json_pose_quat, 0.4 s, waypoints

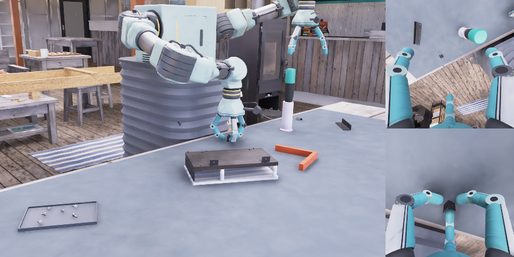R 346 -34 4, 0 0 -100, -7 -100 0, 29, tips 0 -23 132, 20 11 132, -20 12 133. L 373 331 295, 0 0 -100, 0 -100 0, 142, tips 0 82 147, 71 -41 147, -71 -41 147. Base. Camera 1189 -981 389, -71 65 -26, 67 74 1
{"right": {"position": [0.346, -0.034, 0.004], "rotation": [0.001, -0.999, 0.036, 0.001], "gripper": 0.029, "thumb": [0.000, -0.023, 0.132], "index": [0.020, 0.011, 0.132], "middle": [-0.020, 0.012, 0.133]}, "left": {"position": [0.373, 0.331, 0.295], "rotation": [0.001, 1.000, 0.002, -0.002], "gripper": 0.142, "thumb": [0.000, 0.082, 0.147], "index": [0.071, -0.041, 0.147], "middle": [-0.071, -0.041, 0.147]}, "base": [0.000, 0.000, 0.000]}

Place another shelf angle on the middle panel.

{"right": {"position": [0.346, -0.035, 0.025], "rotation": [0.001, -1.000, -0.026, 0.002], "gripper": 0.030}, "left": {"rotation": [0.000, 1.000, 0.002, -0.002]}}
